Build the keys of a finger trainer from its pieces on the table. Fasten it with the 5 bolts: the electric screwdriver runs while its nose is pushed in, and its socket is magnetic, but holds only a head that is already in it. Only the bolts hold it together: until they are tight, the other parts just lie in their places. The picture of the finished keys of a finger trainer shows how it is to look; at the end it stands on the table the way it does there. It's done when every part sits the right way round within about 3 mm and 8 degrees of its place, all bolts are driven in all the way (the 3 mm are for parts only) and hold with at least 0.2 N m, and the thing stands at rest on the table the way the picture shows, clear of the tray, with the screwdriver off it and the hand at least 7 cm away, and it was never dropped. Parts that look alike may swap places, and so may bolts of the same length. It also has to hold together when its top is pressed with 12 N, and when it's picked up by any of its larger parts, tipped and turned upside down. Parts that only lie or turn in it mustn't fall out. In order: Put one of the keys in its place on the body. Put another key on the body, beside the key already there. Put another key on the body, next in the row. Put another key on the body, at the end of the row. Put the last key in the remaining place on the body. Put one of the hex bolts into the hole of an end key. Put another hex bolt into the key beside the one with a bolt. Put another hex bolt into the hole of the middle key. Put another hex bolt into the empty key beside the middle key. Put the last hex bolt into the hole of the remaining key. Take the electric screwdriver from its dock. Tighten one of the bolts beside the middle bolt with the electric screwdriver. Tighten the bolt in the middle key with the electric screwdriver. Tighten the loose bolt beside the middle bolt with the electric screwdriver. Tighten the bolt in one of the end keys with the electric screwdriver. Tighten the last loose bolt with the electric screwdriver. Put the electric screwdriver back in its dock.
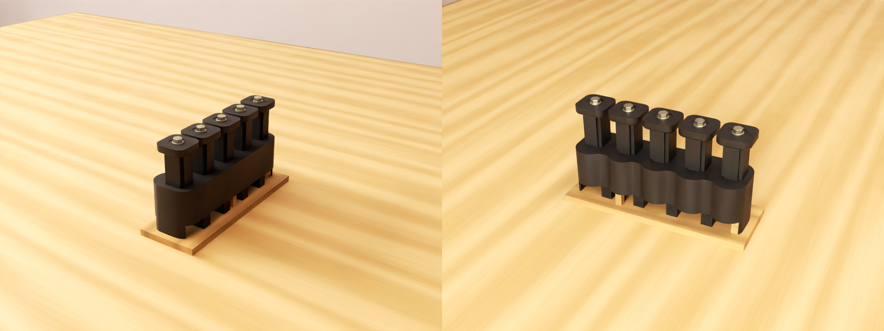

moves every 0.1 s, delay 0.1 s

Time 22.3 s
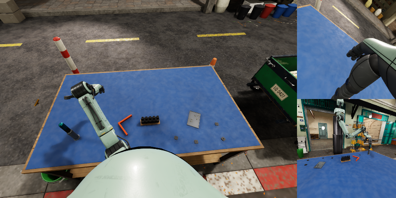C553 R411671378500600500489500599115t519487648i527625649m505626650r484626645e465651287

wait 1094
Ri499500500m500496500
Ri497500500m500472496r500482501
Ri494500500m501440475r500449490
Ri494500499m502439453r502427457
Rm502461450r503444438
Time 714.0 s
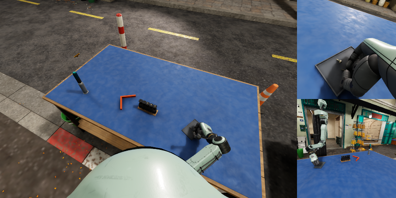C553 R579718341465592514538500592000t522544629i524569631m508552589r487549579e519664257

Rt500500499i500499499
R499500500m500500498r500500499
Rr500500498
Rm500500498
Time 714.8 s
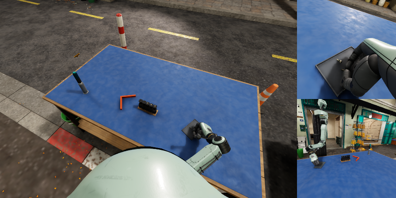C553 R579718341465592514538500592000t522545628i525567631m508552586r487549577e519664257

Rt501502499r500500499
Rm500500499
hold
Rm500500499
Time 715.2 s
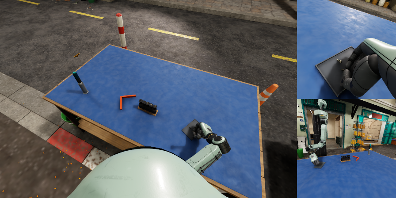C553 R579718341465592514538500592000t523545628i525567631m508552585r487549576e519664257

Rm500500499r500501499
Rt500501500i500498499
hold
Ri500499499
R500499500
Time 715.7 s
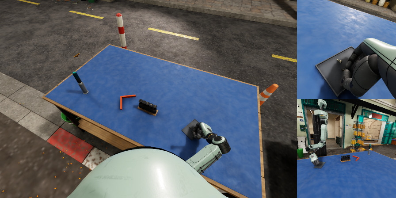C553 R579718341465592514538500592000t523545629i525567631m508552584r487550575e519664257

Rm500500501r500499501
R500498500
R500497500
R500496500m500500501r500500501
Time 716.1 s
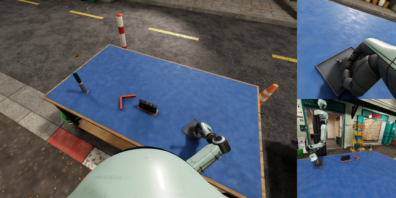C553 R579717341465592514538500592000t523545629i525567631m508552585r487549576e519664257

R500495500
R500494500m500500501
R500494500
Rr500500501
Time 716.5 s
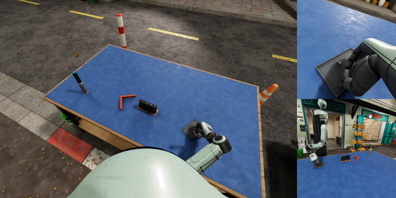C553 R579715341465593515538500592000t523545629i525567631m508552586r487549577e519664257

Rm500500501
hold
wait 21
R499498500
R499490500
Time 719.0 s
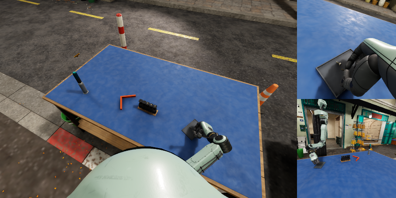C553 R579714341465592514538500592000t523545629i525567631m508552587r487549577e519664257

R498481500500500499500
R492471504499500497500
R483465510497500494500
R473464516495500490500
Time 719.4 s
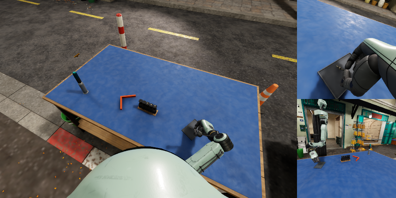C553 R576704343468594513539500592000t523545629i525567631m508552587r487549577e516664257

R466468520494500487500
R462475522493500486500
R463481522494501486500
R464486521494501487500
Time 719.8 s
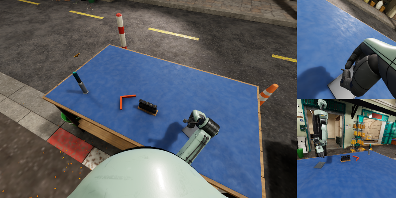C553 R564692350485599505539501592000t523545629i525567631m508552587r487549577e510665257

R465488521494500487500
R465490521494500487500
R465492521494500487500
R465494522494500487500
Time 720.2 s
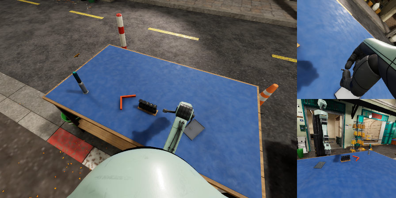C553 R549687358507600496541501591000t523545629i525567631m508552587r487549577e505665260

R464495521493500487500
R463496522493500486500
R461498523493500485500
R459499524493500485500
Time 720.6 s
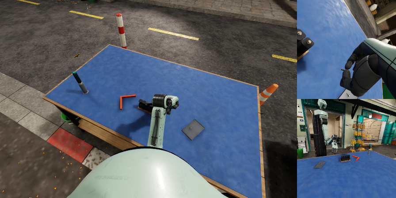C553 R534684368528595486541501591000t523545629i525567631m508552587r487549577e500664268

R459500525493500485500
R459502525493501484500
R461503523493501485500
R463504521493500486500
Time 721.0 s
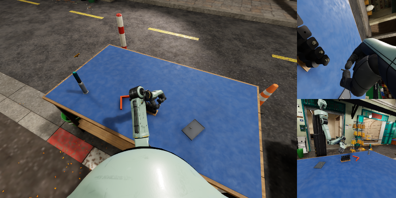C553 R516684378550583476543501590000t523545629i525567630m508552587r487549577e491659282

R466504519494500488500
R470505517495500489500
R473506516496500490500
R476507514496500492500
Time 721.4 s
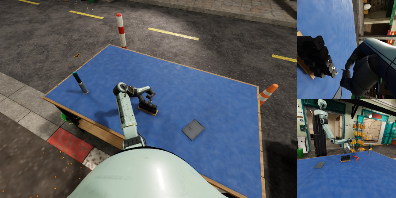C553 R502685386565569468544501590000t523545629i525567630m508552587r487549577e481652295

R479507513496500493500
R482508511497500493500
R487510508498500495500
R492510505499499498500
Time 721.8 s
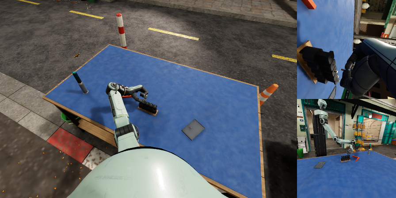C553 R493688392573557463545500589000t523545629i525567630m508552587r487549577e472642305

R496506502
R499502500500500500500
hold
R500500500
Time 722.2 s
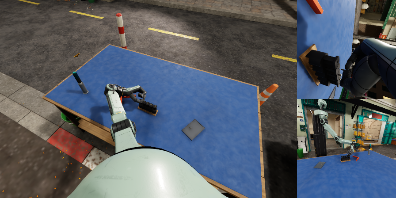C553 R490691393575555463544500590000t523545629i525567630m508552587r487549577e469638308

hold
hold
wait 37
R500501500
R501502500
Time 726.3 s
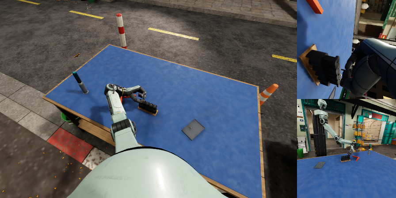C553 R490691393575555463544500590000t523545629i525567630m508552587r487549577e469638308

R501503499
R501503499
R500503500
hold
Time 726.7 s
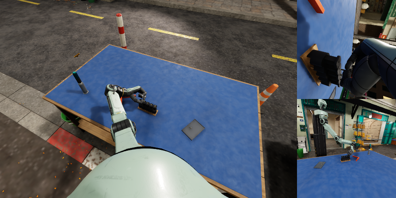C553 R491692393575555463544500590000t523545629i525567630m508552587r487549577e469639308

hold
R500500500
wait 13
R500502500e500503500
R500504500
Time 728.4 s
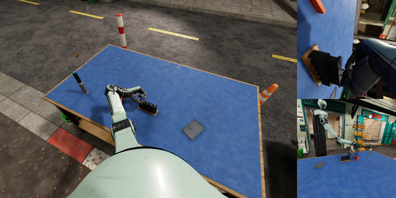C553 R491693393575555463544500590000t523545629i525567630m508552587r487549577e469638308

hold
hold
hold
hold
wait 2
